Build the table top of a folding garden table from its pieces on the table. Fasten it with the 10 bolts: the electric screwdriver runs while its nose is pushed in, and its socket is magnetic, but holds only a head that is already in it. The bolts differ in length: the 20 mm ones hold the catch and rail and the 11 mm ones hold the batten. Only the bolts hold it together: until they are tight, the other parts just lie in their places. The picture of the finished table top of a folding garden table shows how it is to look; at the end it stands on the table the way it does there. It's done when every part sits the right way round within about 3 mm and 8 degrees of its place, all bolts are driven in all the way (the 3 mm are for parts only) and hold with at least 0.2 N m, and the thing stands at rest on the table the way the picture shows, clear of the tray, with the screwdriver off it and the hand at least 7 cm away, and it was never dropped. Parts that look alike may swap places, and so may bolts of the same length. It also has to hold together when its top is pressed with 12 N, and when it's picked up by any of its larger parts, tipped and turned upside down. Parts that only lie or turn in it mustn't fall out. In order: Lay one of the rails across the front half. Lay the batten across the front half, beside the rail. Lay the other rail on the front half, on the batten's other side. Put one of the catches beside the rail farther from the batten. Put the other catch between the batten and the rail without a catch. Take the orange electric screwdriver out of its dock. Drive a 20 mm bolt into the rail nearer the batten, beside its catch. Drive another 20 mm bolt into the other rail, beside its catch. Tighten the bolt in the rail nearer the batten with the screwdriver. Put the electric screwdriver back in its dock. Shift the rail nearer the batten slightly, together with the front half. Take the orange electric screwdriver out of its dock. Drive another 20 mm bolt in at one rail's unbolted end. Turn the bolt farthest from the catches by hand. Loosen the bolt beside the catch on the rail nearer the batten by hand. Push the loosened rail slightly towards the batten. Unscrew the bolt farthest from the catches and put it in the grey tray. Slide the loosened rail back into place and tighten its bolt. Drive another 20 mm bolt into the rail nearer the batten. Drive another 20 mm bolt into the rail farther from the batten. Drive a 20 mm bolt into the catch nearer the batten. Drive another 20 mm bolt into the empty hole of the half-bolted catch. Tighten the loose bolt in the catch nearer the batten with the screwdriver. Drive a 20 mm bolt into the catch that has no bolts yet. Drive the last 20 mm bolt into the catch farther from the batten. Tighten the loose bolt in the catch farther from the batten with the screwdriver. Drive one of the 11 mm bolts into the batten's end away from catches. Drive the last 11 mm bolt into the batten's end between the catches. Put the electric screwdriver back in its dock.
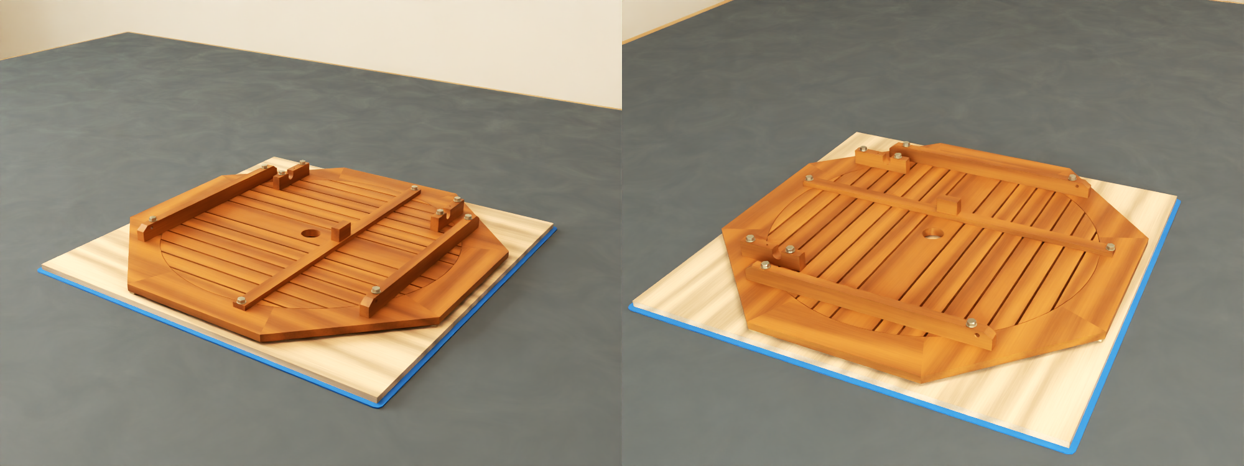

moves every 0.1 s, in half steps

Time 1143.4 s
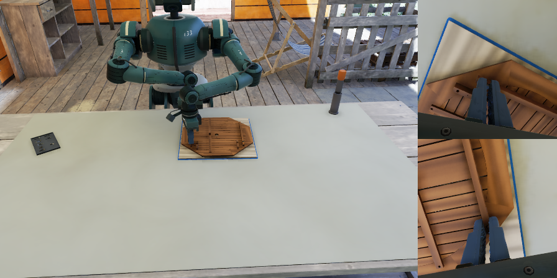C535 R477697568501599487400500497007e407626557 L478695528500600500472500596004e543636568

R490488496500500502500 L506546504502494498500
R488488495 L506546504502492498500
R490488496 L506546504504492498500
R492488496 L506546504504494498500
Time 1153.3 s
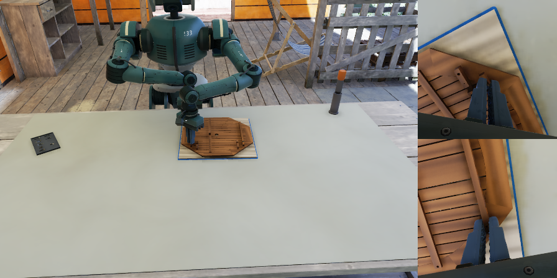C535 R476697568501599486400500496007e406626557 L479695528499600500422500562004e543638569

hold
hold
hold
L506526506504488498500
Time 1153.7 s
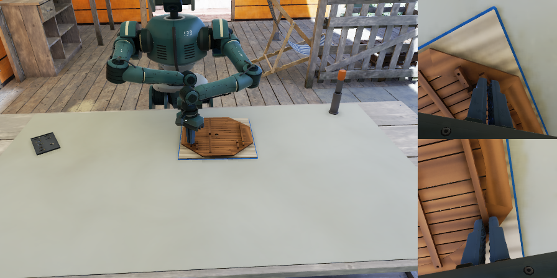C535 R476697568501599486400500496007e406626557 L479695528499600500421499561004e543638569

L506524506504474498500
L506522506504466498500
L504522506504464498500
L504520506504464498500
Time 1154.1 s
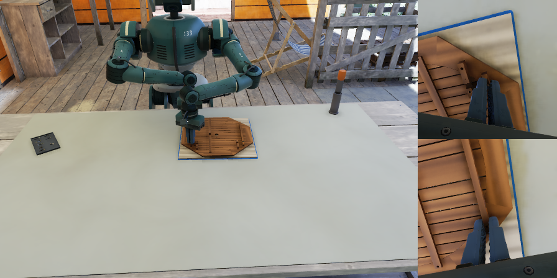C535 R476697568501599486400500496007e406626557 L480695528499600500408499540004e543639569

L504520506504466500500
L504520506502466500500
L504520506502464498500
L504522506504464498500
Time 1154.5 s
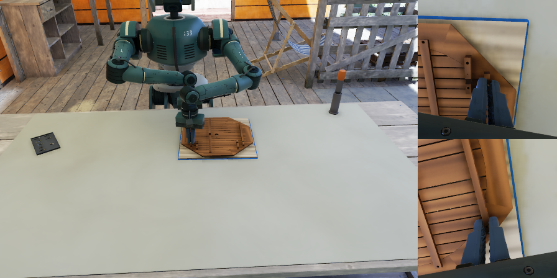C535 R476697568501599486400500496007e406626557 L480695528499600500401499515004e543640570

L504520506504464498500
L504520506504466498500
L504522506504466500500
L504520506504464500500
